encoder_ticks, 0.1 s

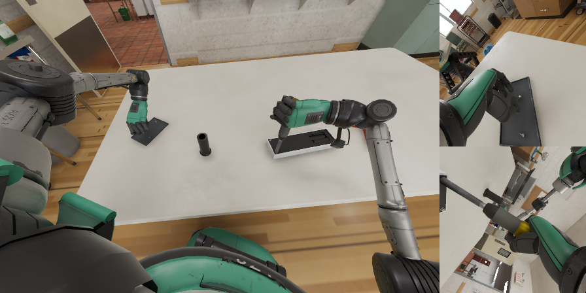R joints 34 17 -16 97 95 -75 -144, 531 7 192, 63 75 -19, -77 64 -2, 0, tips 34 65 102, 20 36 70, 6 35 69, -9 32 63, -22 32 59. L joints 96 52 -122 47 -68 103 -3, 428 521 22, -3 0 -100, 99 13 -3, 4, tips 18 -33 106, 18 -61 107, 6 -43 74, -10 -41 66, -22 -39 60. Torso joints 217. Base. Head 20 46. Camera 138 28 497, 53 24 -81, 34 -94 -5
2432,2236,1862,3151,3131,1195,407,0,34,65,102,20,36,70,6,35,69,-9,32,63,-22,32,59,3137,2644,658,2579,1272,3216,2015,4,18,-33,106,18,-61,107,6,-43,74,-10,-41,66,-22,-39,60,217,0,0,2048,2275,2571

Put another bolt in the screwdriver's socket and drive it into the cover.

2412,2228,1873,3142,3145,1197,351,0,33,69,100,21,44,55,5,45,57,-11,44,54,-21,39,47,3103,2614,675,2498,1314,3234,2035,4,18,-33,107,18,-61,108,6,-43,74,-10,-41,65,-21,-39,60,217,0,0,2048,2274,2572
